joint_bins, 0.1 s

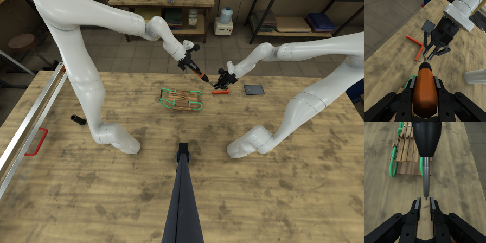R joints -48 54 -65 108 19 42 73, 478 -223 131, 0 56 -83, 100 0 0, 18. L joints -7 39 -51 94 -12 36 35, 480 -71 252, -2 -68 -73, -84 -39 38, 33. Camera -101 2 803, 41 1 -91, 3 -100 0

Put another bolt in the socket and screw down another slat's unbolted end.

128 128 128 128 128 128 128 50 128 128 128 128 128 128 128 69
